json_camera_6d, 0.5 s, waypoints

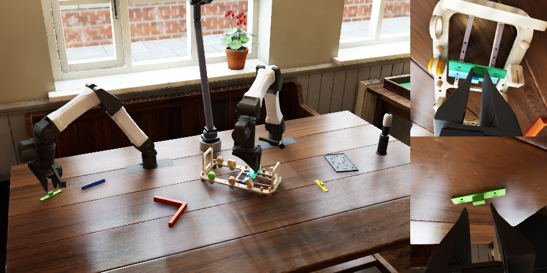R -583 195 1690, -29 72 63, -66 33 -68, 34. L 201 124 1731, 1 90 43, -43 39 -81, 17. Camera 952, -1 -90 -44
{"right": {"position": [-0.583, 0.195, 1.690], "rotation": [0.698, 0.609, -0.377, -0.657, 0.334, -0.676], "gripper": 0.034}, "left": {"position": [0.201, 0.124, 1.731], "rotation": [0.905, 0.180, -0.385, -0.425, 0.395, -0.814], "gripper": 0.017}}

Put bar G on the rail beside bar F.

{"right": {"position": [-0.585, 0.205, 1.694], "rotation": [0.689, 0.627, -0.364, -0.659, 0.333, -0.675], "gripper": 0.034}, "left": {"position": [0.200, 0.134, 1.737], "rotation": [0.906, 0.184, -0.381, -0.423, 0.396, -0.815], "gripper": 0.015}}
